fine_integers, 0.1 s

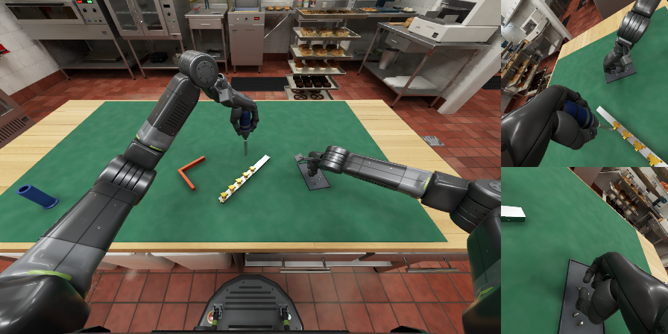R 565 -258 24, 3 -1 -100, 99 -13 3, 1, tips 18 35 107, 19 59 108, 6 43 74, -9 40 66, -21 39 60. L 561 17 251, 1 0 -100, -50 87 -1, 24, tips 19 -26 124, 23 -67 125, 5 -64 125, -10 -43 56, -22 -42 50. Base. Head 0 46. Camera 107 -1 589, 65 0 -76, 0 -100 0
56550,-25755,2414,23432,20528,295,133,1767,3483,10664,1860,5938,10789,576,4294,7430,-943,3970,6552,-2122,3943,5978,56056,1731,25084,-8039,30271,-112,2449,1867,-2585,12439,2310,-6681,12524,493,-6388,12457,-1025,-4341,5599,-2220,-4181,5044,0,0,0,0,7968

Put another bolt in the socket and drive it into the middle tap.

56485,-26200,2349,24350,19434,273,121,1769,3491,10664,1827,5882,10757,567,4307,7454,-943,3983,6493,-2152,3864,5918,56036,1739,25191,-8038,30269,-115,992,1903,-5986,11138,2119,-5038,12004,518,-4894,11688,-1071,-4275,5558,-2194,-4184,5034,-1,1,-1,4,7974
